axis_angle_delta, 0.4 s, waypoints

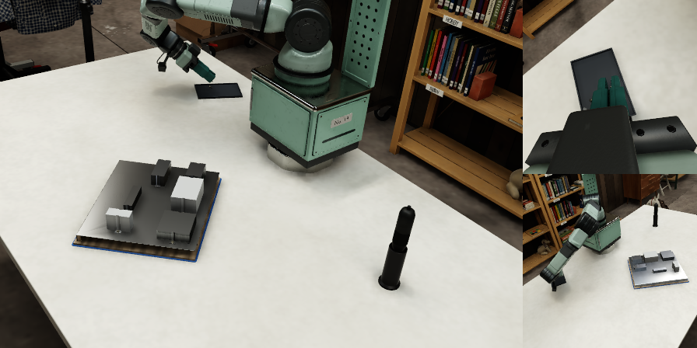R 16 -436 827, -62 46 -64, 58 81 2, 6. Camera 1039 1033 1687, -54 -62 -57, -78 62 7

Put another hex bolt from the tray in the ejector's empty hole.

position: 6.7 2.9 1.2; rotation: -0.08 -0.20 0.98 31.3; gripper: 0.4
